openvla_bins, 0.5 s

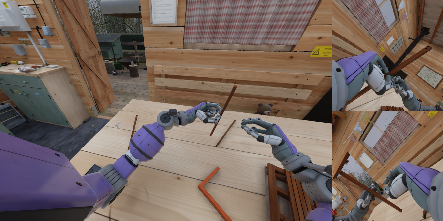R 287 57 403, -84 -30 46, 52 -68 52, 6, tips 16 41 121, 23 62 124, 6 62 123, -10 40 62. L 217 23 427, 87 33 -37, -49 72 -50, 0, tips 19 -36 106, 20 -57 107, 6 -45 63, -10 -43 56. Base. Head 34 35. Camera 517, 0 -82 -57

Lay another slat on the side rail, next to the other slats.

106 121 141 128 127 129 62 128 128 128 128 128 128 128 128 128 128 128 128 137 128 119 114 132 122 0 128 128 128 128 128 128 128 128 128 128 128 128 128 128 128 128 128
